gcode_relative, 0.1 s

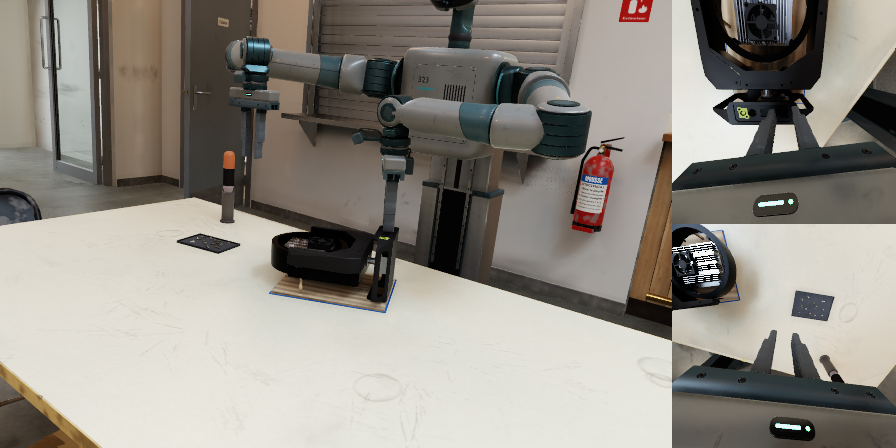R 516 -340 268, 0 0 -100, 16 -99 0, 27. L 481 80 160, -5 1 -100, -84 -55 3, 30. Base. Camera 1547 690 475, -79 -56 -26, -60 80 8

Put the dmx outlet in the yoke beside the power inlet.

T2 G91 G1 X-0.9 Y0.5 Z4.0 A0.0 B0.0 C0.0 S30.0
